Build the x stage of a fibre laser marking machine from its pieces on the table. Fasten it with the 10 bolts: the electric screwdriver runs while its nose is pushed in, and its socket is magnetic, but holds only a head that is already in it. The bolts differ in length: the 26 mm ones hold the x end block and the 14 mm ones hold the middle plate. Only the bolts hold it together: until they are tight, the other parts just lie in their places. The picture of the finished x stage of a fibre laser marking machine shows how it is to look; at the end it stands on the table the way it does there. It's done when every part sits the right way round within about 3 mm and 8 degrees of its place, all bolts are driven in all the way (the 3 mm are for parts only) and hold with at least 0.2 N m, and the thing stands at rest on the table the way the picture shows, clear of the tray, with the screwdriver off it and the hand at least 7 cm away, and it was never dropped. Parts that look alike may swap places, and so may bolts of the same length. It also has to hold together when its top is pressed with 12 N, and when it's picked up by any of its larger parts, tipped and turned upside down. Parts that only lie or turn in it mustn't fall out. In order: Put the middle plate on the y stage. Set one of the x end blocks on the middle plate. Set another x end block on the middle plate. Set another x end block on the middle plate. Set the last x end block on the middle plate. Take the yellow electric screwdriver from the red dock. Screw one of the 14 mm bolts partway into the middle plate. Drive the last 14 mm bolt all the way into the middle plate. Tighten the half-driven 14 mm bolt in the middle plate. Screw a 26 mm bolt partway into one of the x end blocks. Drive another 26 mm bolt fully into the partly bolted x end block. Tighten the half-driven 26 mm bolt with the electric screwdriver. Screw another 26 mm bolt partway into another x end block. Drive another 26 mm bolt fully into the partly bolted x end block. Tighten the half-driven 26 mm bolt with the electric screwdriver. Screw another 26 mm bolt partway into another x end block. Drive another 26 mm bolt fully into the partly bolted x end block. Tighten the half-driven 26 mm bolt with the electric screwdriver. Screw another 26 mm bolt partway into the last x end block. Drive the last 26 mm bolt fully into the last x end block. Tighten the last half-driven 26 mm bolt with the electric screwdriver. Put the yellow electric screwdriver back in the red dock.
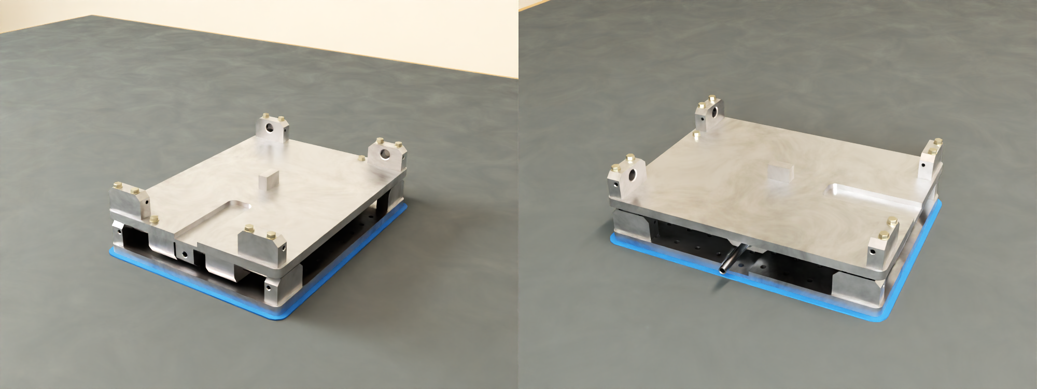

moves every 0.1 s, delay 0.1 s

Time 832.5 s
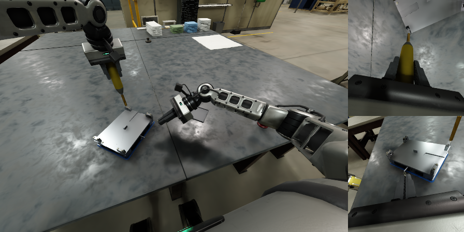C548 R485597330416547472469500595002e588569302 L441563362486595527412500453034e421508281 E482547

hold
hold
hold
hold
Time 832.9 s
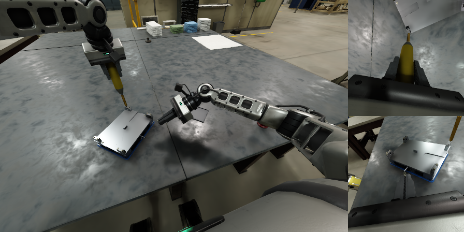C548 R485597330416547472469500595002e588569302 L441563362486595527412500453034e421508281 E482547

hold
hold
hold
L500504500
